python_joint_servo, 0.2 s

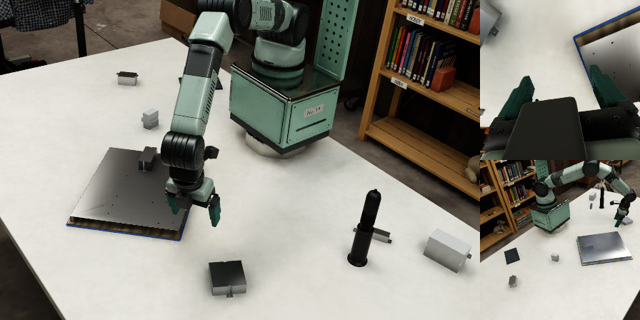R joints -22 64 11 73 -11 61 6, 461 228 846, -26 -13 -96, 49 -87 -2, 91. Camera 1040 1033 1687, -54 -62 -57, -78 62 7
arm.servo_j([-0.392, 1.117, 0.199, 1.281, -0.183, 1.059, 0.108])
arm.gripper.move(0.091)

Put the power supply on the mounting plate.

arm.servo_j([-0.466, 1.137, 0.226, 1.224, -0.249, 0.998, 0.024])
arm.gripper.move(0.093)
